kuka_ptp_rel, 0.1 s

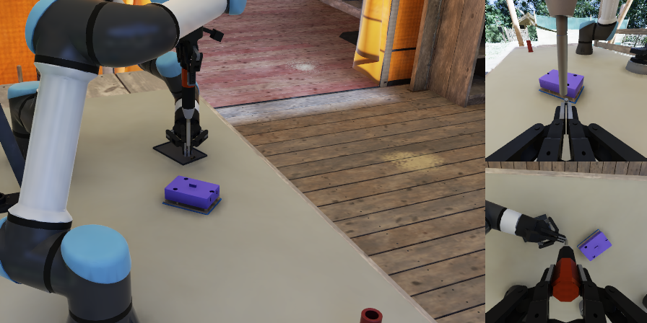R joints 45 25 65 90 90 43, 442 151 308, 1 0 -100, 4 -100 0, 32. L joints -13 24 121 83 37 23, 447 174 77, -33 -90 -28, -94 34 0, 2. Camera -117 -1371 876, 39 80 -45, 91 -41 4

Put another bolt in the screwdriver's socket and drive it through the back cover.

R: PTP_REL {A1 0.09, A2 -0.04, A3 0.35, A4 0.27, A5 0.00, A6 -0.08}
R: GRIP(22.7)
L: PTP_REL {A1 0.00, A2 -0.06, A3 -0.01, A4 -0.07, A5 0.00, A6 0.00}
L: GRIP(0.0)
